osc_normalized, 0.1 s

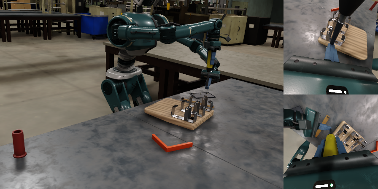R 518 5 1043, 2 -2 -100, 71 -70 3, 33. L 518 15 892, 15 -84 -51, -98 -18 -1, 0. Base. Camera 979 -1503 1353, -48 81 -33, 85 53 5

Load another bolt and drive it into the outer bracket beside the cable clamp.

[-0.001, 0.001, 0.002, 0.000, 0.000, 0.000, 1.00, 0.000, 0.000, 0.000, 0.000, 0.000, 0.000, 1.00, 0.000, 0.000, 0.000]
